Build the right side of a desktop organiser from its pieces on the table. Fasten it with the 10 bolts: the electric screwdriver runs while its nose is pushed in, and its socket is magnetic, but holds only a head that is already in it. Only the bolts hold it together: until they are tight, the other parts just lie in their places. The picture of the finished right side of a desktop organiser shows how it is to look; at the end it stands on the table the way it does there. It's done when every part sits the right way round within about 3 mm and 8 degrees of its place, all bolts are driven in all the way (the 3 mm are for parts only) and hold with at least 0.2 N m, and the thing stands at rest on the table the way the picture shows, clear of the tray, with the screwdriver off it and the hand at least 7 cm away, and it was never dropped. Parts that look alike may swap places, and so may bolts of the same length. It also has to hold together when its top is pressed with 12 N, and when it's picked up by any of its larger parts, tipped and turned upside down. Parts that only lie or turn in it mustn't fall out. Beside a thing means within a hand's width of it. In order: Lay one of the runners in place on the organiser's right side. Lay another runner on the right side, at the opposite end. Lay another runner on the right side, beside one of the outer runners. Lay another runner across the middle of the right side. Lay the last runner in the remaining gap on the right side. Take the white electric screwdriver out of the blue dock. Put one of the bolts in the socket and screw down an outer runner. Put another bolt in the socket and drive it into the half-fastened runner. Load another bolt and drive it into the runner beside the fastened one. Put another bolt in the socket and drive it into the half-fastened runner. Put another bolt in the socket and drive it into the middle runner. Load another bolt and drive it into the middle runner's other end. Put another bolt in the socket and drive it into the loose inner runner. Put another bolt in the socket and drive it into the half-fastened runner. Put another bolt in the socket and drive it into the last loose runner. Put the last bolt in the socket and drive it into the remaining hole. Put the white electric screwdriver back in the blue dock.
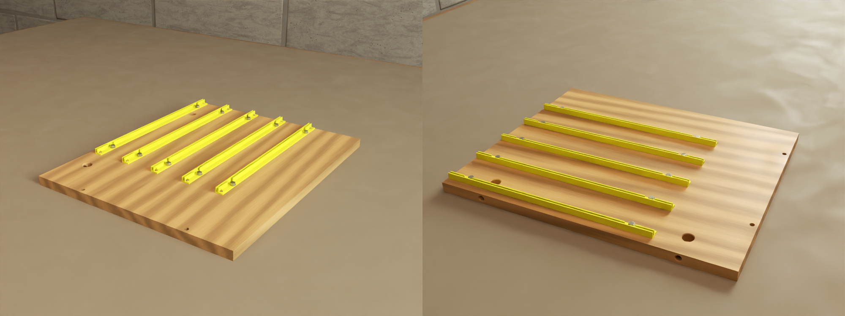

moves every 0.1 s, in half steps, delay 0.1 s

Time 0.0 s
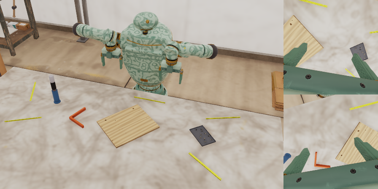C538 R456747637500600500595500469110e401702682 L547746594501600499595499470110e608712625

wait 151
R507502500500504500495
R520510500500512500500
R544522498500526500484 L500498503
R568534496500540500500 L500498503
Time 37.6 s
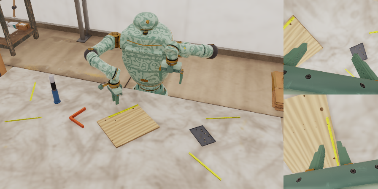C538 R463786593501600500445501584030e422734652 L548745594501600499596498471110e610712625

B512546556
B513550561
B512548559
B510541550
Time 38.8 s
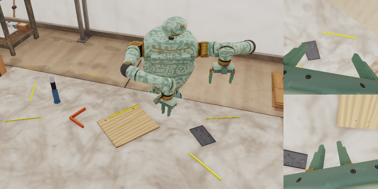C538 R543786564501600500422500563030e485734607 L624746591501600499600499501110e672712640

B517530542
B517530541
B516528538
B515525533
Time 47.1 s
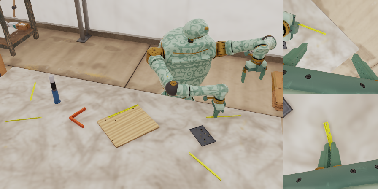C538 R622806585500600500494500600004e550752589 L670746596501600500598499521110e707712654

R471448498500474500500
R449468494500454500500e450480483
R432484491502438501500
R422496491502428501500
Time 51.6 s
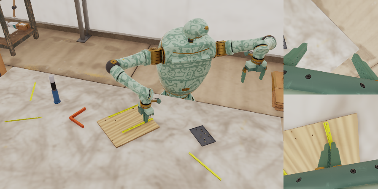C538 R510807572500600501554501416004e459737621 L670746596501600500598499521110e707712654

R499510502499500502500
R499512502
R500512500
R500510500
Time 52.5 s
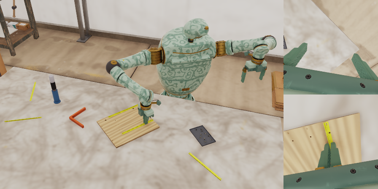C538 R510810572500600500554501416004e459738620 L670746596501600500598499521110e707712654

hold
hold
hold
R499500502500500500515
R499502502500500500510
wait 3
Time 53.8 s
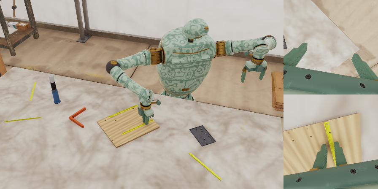C538 R510810572500600501554501416024e459738621 L670746596501600500598499521110e707712654

R499436502500500500507
R499420502
R500418500
R500426500
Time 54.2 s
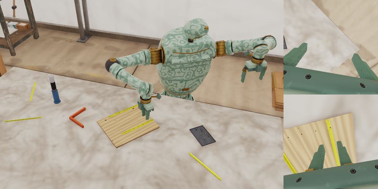C538 R509794572500600500554500416031e458734623 L670746596501600500598499521110e707712654

R501438498
R500460500
R502482501
hold
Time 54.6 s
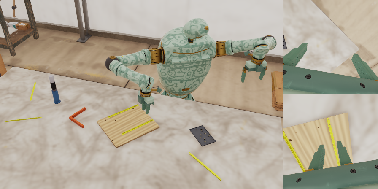C538 R510786572500600500554501416031e458732623 L670746596501600500598499521110e707712654

R500500500
hold
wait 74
B502502501
B504505503
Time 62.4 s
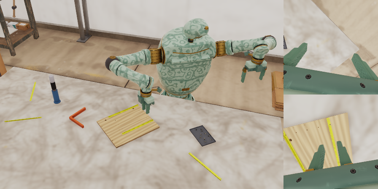C538 R510786572500600501554501416031e458732623 L670746596501600500598499521110e707712654

B506508504
B508511506
B511514508
B513517509
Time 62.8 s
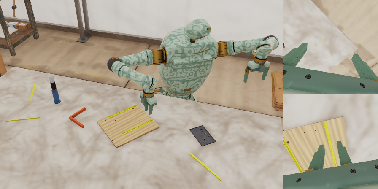C538 R516786569500600500555501417031e465732618 L676745596501600500597499523110e713712654

B515520510
B517523512
B519525513
B520527514
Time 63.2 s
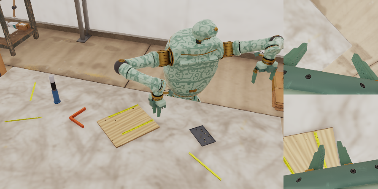C538 R530786562500600500558501418031e479732610 L689745594501600500597499526110e725712654

B521529515
B522530516
B524531517
B524532517
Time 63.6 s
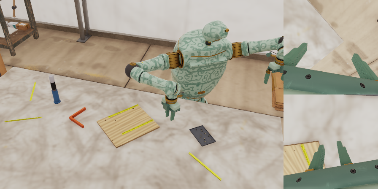C538 R548786556500600500561501421031e492732602 L705746594501600500596499529110e737712654

B524533517
B524533517
B525533518
B525533517
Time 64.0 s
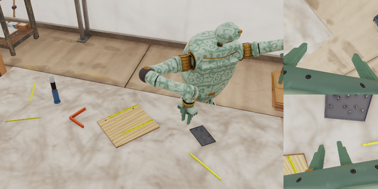C538 R574786546500600500565501424031e519732588 L729746593501600500594499535110e760712656

B524532517
B523531516
B522529515
B520528514
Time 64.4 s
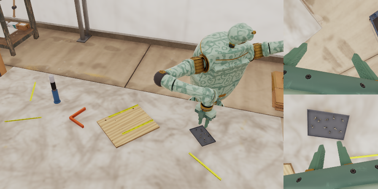C538 R594786540499600500569501427031e534732581 L747746594501600500592499539110e773712657

B519526514
B518524513
B516521512
B514519510
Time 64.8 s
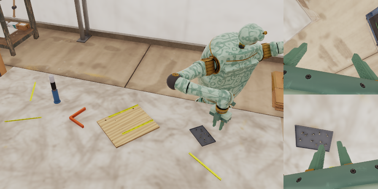C538 R615786535499600500572501430031e555732572 L766746595501600500590499543110e790712660

B512516508
B510513507
B508510505
B505507503
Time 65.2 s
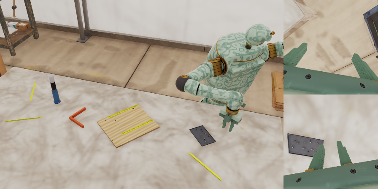C538 R627786533499600500573501432031e565732569 L776746596501600500589499545110e798712662

hold
hold
hold
hold
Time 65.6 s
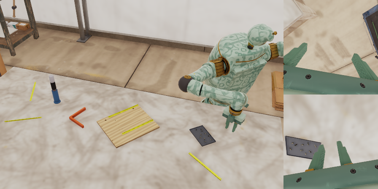C538 R628786532499600500574501432031e566732569 L777745597501600500589499545110e799712662

hold
hold
hold
hold
hold
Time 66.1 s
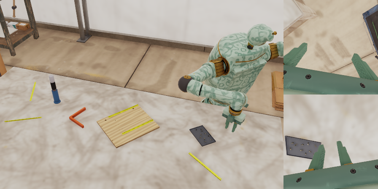C538 R628786532499600500574501432031e566732569 L777746597501600500589499545110e799712662

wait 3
R493500492500510500500
R486500479500520500500
R474500458500538500500
R464500441500556500500
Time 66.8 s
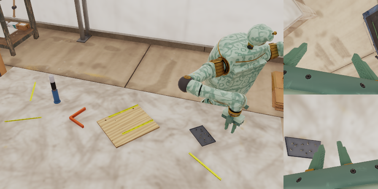C538 R625786528500600501563501422031e566732568 L777746597501600500589499545110e799712662

R456502432500568500500
R452504427497572500500
R452504424497574500500
R453502422499574502500
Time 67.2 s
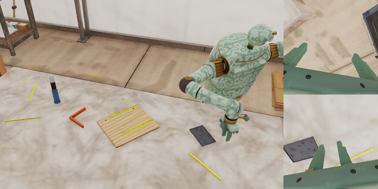C538 R617787515500600501523501403031e567733567 L777746597501600500589499545110e799712662

R454502425499574502500
R452502424497574500500
R452504424497574500500
R452506424497572500500
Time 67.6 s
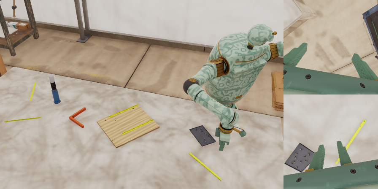C538 R607787498500600501470501405031e572733563 L777746597501600500589499545110e799712662

R454506428499570502500
R456504432499566502500
R468500446497552500500
R478500463497534500500
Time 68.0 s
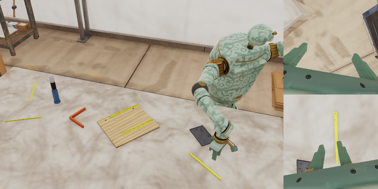C538 R598789484500600501429501430031e583733556 L777746597501600500589499545110e799712662

R489500482497518500500
hold
R498498499
hold
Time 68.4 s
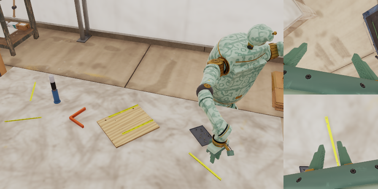C538 R596789480500600500421500439031e589734553 L777746597501600500589499545110e799712662

hold
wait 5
R500506500
R503522500
R503540500502500501500
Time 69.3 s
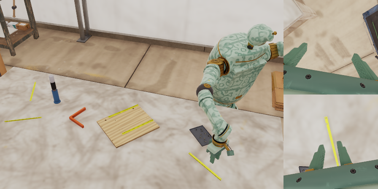C538 R596790480500600500421500439031e589735552 L777746597501600500589499545110e799712662

R506558499
R507568498500498500493
R504572498
R501566498500500500495
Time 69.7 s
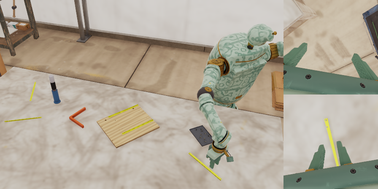C538 R597800480500600501421500438023e591740551 L777746597501600500589499545110e799712662

R500554500
R500538500
R500520500
R500508500
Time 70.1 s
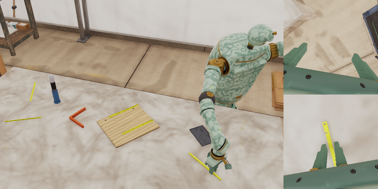C538 R597813479500600501421500438018e594747550 L777746597501600500589499545110e799712662

hold
R499500502498500499503
R499500502498500499493
R499498502500500500493
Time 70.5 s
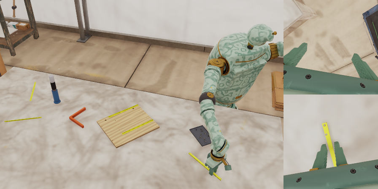C538 R597814479500600501421500438017e593747551 L777746597501600500589499545110e799712662

R502498501500500500496
R500498500500500500495
hold
R500500500500500500497
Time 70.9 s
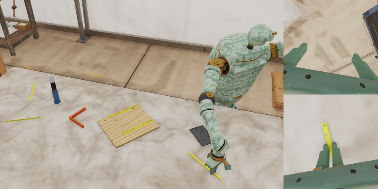C538 R597814479500600501421500438009e593747551 L777746597501600500589499545110e799712662

hold
hold
R499498502
hold
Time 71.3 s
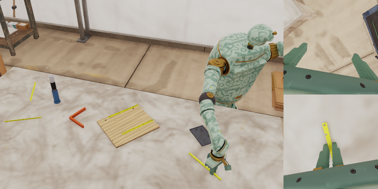C538 R597814479500600501421500438009e594747550 L777746597501600500589499545110e799712662

hold
hold
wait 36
R500494500
R502482501
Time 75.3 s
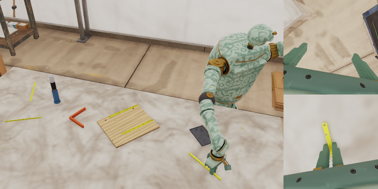C538 R597814479500600501421500438009e593747551 L777746597501600500589499545110e799712662

R500464503
R499442502
R499428502
R499424502
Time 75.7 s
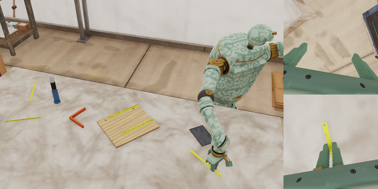C538 R597803479500600500421500438009e591741551 L777746597501600500589499545110e799712662

R500430503
R502446501
R500466500
hold
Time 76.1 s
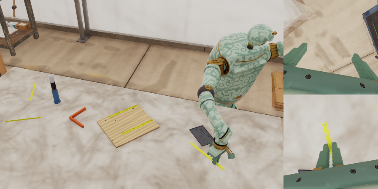C538 R597792479500600500421500438009e591736552 L777746597501600500589499545110e799712662

R499496502
hold
hold
B500500499
B498497492
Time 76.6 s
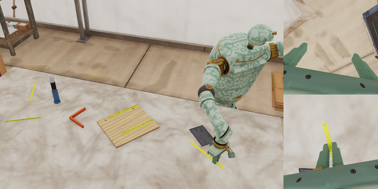C538 R597791479500600501421500438009e591736552 L777746597501600500589499545110e799712662

B494491478
B490485461
B486480447
B483476437
